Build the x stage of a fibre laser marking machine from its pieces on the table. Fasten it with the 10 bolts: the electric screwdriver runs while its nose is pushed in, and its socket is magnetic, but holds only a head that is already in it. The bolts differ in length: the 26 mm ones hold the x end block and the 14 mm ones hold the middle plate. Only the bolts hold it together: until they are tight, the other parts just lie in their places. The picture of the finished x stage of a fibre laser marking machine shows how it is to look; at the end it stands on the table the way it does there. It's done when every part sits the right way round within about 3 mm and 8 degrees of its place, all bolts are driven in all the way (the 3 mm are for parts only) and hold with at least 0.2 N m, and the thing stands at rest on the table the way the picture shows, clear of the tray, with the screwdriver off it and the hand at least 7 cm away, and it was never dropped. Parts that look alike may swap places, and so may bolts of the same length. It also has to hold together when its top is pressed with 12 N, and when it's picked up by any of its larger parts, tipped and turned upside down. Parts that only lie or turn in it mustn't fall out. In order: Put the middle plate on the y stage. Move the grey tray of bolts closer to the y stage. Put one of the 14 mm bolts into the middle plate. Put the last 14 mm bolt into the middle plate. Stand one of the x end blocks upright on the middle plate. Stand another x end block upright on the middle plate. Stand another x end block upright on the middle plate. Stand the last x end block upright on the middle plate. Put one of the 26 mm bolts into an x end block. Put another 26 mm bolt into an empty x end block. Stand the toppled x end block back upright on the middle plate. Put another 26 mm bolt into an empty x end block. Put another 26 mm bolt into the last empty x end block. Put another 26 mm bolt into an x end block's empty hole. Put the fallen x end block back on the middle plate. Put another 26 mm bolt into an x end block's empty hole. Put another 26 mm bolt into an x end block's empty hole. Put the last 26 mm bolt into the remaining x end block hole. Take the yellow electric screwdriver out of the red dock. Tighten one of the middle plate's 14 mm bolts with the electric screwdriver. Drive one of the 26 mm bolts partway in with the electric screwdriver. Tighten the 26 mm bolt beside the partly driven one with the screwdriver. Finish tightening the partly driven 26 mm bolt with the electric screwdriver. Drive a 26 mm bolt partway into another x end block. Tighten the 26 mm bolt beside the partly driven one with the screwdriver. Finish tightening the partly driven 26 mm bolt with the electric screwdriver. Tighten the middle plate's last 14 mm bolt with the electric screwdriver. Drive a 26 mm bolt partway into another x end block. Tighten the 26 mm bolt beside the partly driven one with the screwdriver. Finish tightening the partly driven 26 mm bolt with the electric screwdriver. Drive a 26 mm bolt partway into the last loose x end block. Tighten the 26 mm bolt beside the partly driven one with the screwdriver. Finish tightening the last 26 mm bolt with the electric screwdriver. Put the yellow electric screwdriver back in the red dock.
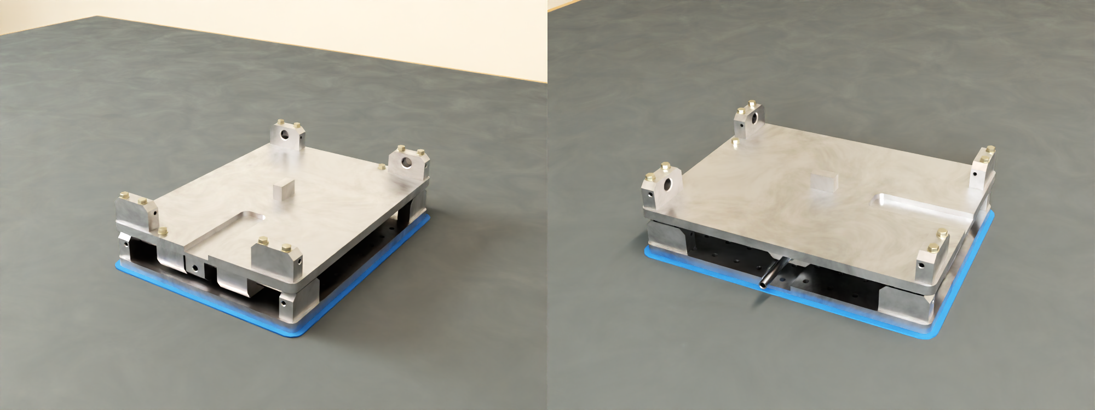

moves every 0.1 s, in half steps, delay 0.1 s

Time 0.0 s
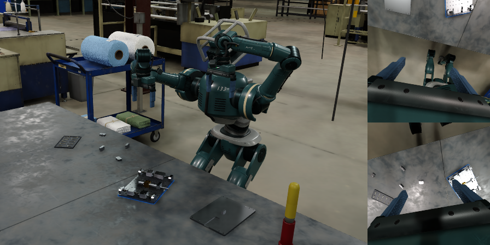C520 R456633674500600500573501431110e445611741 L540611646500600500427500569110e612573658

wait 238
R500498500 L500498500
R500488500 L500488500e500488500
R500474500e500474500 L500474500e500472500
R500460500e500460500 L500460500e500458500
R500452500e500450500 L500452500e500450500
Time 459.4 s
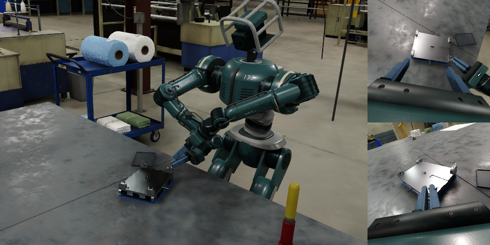C520 R492686626416533457455500589006e482619663 L500653588438574526540500592090e602581569

hold
hold
hold
Re479538528
hold
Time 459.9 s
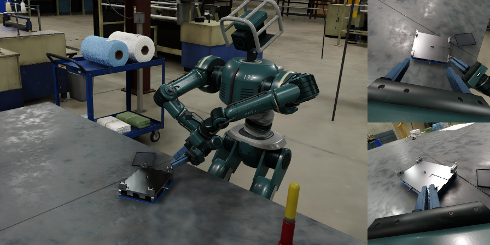C520 R492686625416533457455500589006e482619663 L500653588438574527540500592090e602581569

hold
hold
hold
hold
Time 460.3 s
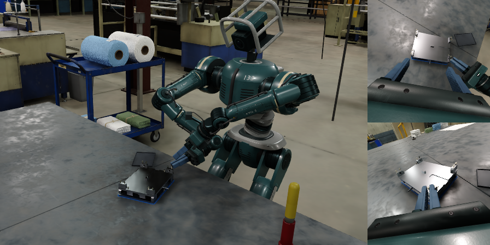C520 R492686625416533457455500589006e479624667 L500653588438574526540500592090e602582569

R500500502500500500509
hold
R500502500
hold
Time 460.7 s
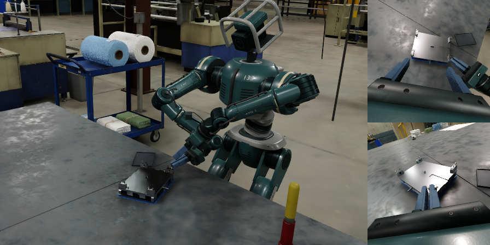C520 R492686626416533457455500589006e479624667 L500653588438574526540500592090e602582569

R500502500500500500509
hold
R500500500
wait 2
R500500500500500500514
R500500500500500500510
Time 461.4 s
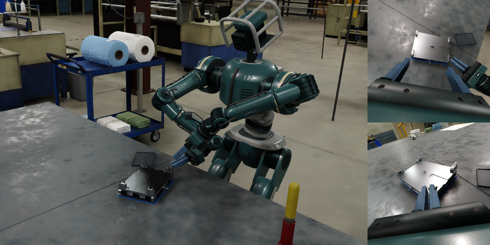C520 R492686626416533457455500589007e479624667 L500653588438574527540500592090e602582569

hold
hold
hold
hold
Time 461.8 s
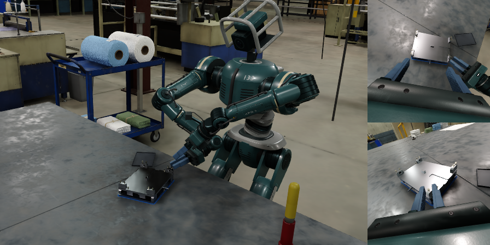C520 R492686626416533457455500589017e479624667 L500653588438574527540500592090e602582569

R500498500
R502498500
R504496502
R506492503
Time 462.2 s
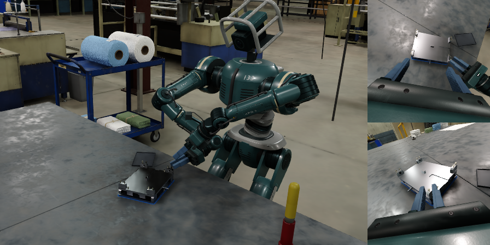C520 R492686626416533457455500589017e479624667 L500653588438574527540500592090e602582569

R508490503
R510486505
R512484505
R512480505
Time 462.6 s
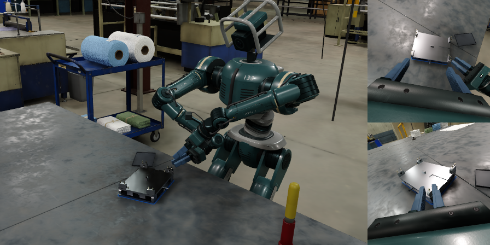C520 R493684627416533457455500589017e480622666 L500653588438574526540500592090e602582569

R510478505
R506484503
hold
hold
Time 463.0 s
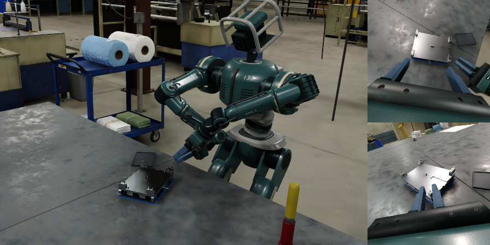C520 R495680627416533457455500589017e483615662 L500653588438574526540500592090e602582569

R500500500
Re513482487
hold
hold
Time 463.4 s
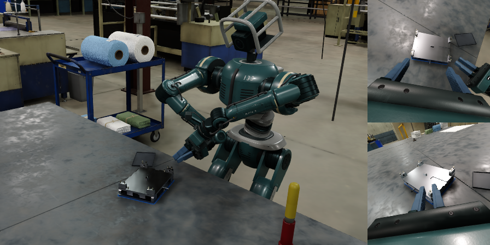C520 R495680627416533457455500589017e484614661 L500653588438574526540500592090e602582569

hold
hold
hold
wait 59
L500496500
